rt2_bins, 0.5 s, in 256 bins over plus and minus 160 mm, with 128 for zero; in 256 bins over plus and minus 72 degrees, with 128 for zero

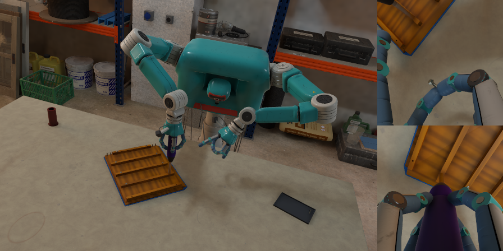R 485 -126 164, 0 3 -100, -94 -35 -1, 29, tips 0 -21 123, 21 0 122, 0 22 122, -21 0 122. L 395 35 124, 23 -52 -82, -85 -51 8, 0, tips 0 5 111, 76 0 122, 0 -6 111, -75 0 122. Base. Camera 1486 69 915, -84 -12 -53, -21 97 12

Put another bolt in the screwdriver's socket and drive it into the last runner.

0 128 128 128 128 128 128 226 128 128 128 129 128 130 128 128 128 128 128 128 75 84 103 123 116 118 254 128 128 128 128 128 128 128 128 128 128 128 128 128 128 128
